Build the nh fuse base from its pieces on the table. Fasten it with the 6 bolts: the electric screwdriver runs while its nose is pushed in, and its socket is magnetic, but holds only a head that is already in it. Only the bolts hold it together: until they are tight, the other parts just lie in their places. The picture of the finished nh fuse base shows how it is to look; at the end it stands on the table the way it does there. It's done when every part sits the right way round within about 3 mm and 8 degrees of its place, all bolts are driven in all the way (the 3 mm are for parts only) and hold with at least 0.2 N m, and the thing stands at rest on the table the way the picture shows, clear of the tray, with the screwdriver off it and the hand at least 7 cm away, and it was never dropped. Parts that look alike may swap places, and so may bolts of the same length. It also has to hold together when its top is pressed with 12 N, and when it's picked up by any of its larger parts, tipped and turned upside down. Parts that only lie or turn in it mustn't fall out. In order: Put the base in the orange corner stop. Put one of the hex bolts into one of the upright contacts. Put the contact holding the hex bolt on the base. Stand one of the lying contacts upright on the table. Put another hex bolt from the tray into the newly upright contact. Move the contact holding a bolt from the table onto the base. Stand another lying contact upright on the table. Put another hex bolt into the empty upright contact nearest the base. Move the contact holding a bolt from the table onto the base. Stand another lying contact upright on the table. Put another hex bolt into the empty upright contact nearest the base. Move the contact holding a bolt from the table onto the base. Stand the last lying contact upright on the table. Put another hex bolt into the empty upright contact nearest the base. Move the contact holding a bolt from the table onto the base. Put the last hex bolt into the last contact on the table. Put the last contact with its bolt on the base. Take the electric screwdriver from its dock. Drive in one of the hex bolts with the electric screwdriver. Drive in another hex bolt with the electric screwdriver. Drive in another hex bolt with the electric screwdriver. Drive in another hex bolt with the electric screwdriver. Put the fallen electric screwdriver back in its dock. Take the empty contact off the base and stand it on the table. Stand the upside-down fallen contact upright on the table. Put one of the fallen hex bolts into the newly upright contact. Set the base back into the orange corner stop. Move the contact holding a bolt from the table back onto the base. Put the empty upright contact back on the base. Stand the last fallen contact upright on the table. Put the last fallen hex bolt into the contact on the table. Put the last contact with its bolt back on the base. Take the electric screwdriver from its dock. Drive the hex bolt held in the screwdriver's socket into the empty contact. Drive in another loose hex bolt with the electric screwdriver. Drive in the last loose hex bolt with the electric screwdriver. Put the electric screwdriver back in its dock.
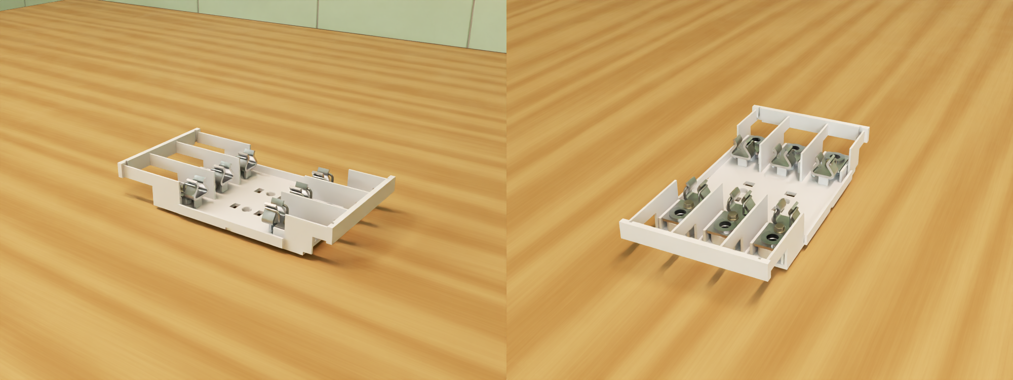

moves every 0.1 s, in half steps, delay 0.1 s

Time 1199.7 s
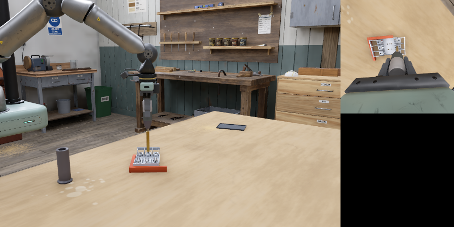C513 R479565534500600499497501600036e401462522

hold
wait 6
B500499501
hold
hold
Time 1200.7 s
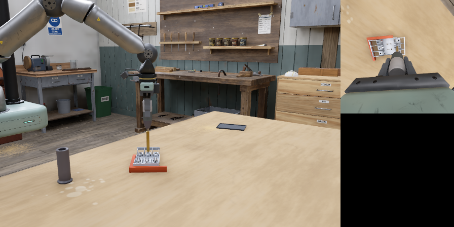C513 R479565534500600499497501600036e401462522

hold
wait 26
R500500500
R500504500
R500504500
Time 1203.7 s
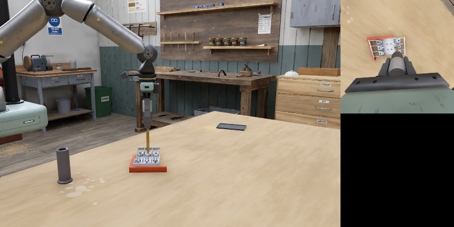C513 R479565534500600499497501600036e401462522

hold
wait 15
R500500500
R500502500
hold
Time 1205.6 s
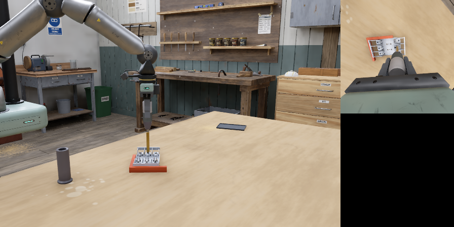C513 R479566534500600499497501600036e402463522

hold
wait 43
R500500500
hold
R500500500
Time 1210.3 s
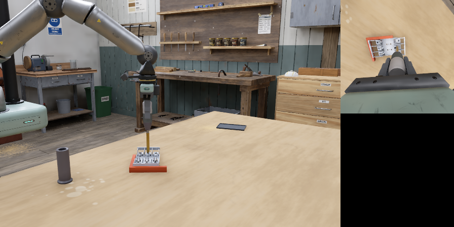C513 R479566534500600499497501600036e402463522

hold
hold
hold
hold
hold
hold
hold
hold
hold
hold
hold
hold
hold
hold
hold
hold
R500500500
R500502500
hold
hold
hold
hold
hold
hold
hold
R500504500
hold
hold
hold
R500502500
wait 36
R500510500
R500520500e500520500
R500524500
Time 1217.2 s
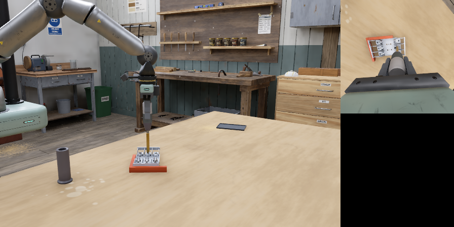C513 R479567534500600499497501600036e402463522

R500522500
hold
hold
hold
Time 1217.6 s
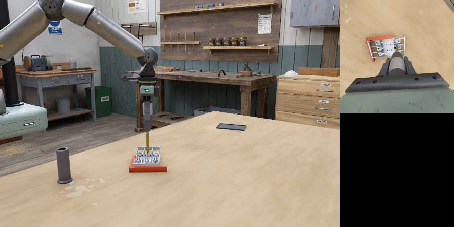C513 R479568534499600499497501600036e402466522

hold
hold
hold
hold
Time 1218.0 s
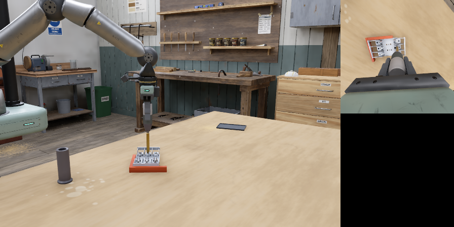C513 R479568534500600499497501600036e402466522

hold
hold
hold
hold
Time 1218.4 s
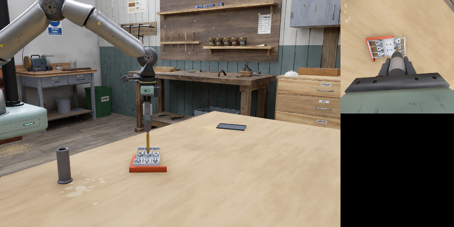C513 R479568534500600499497501600036e402466522

hold
hold
hold
hold
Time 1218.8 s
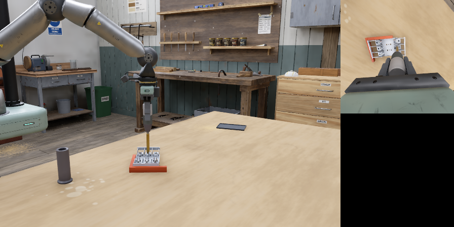C513 R479568534500600499497501600036e402466522

hold
hold
hold
hold
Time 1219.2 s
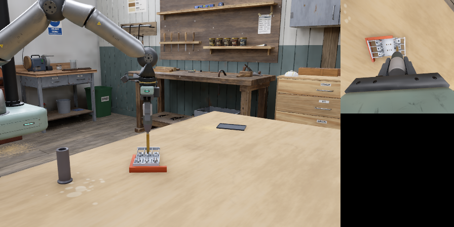C513 R479568534500600499497501600036e402466522

hold
hold
hold
hold
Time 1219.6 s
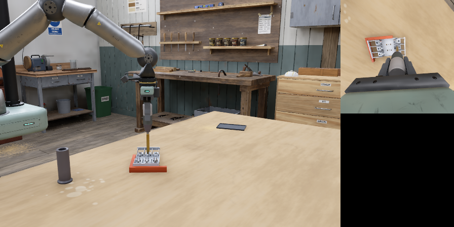C513 R479568534500600499497501600036e402466522

hold
hold
hold
hold
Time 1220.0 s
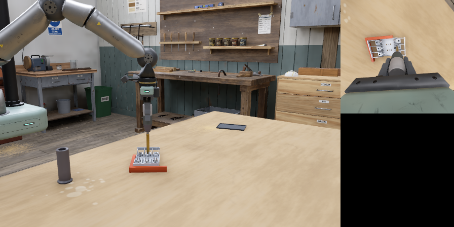C513 R479569534500600499497501600036e402466522

hold
hold
hold
hold
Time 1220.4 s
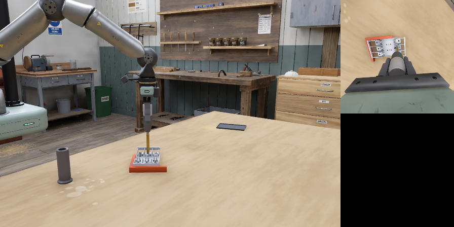C513 R479569534500600499497501600036e402466522

hold
hold
hold
hold
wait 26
